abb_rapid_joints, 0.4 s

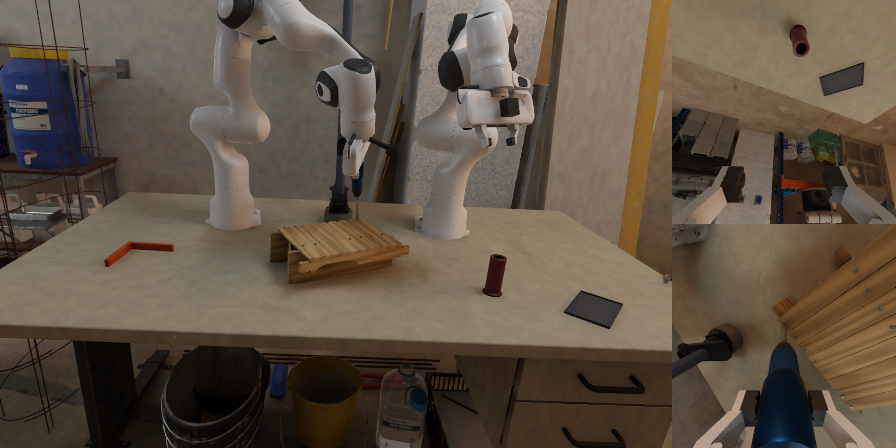R joints -10 -10 62 134 29 62 -41, 299 39 261, -30 7 -95, 92 -24 -31, 36. L joints 24 -35 -17 149 -29 49 50, 485 341 381, 34 16 -93, -42 91 0, 61. Camera 1474 -35 515, -94 2 -33, 0 100 5
T_ROB_R: MoveAbsJ [-9.9,-10.3,62.1,134.0,29.2,62.4,-40.5], vmax, fine, tool0;
T_ROB_R: g_MoveTo 36.2;
T_ROB_L: MoveAbsJ [23.9,-34.8,-16.6,148.8,-29.0,49.4,49.9], vmax, fine, tool0;
T_ROB_L: g_MoveTo 61.0;

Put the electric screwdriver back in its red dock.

T_ROB_R: MoveAbsJ [-11.8,-5.4,60.7,130.8,28.2,66.2,-41.9], vmax, fine, tool0;
T_ROB_R: g_MoveTo 26.9;
T_ROB_L: MoveAbsJ [31.4,-36.9,-19.8,153.1,-34.4,30.6,34.0], vmax, fine, tool0;
T_ROB_L: g_MoveTo 64.0;
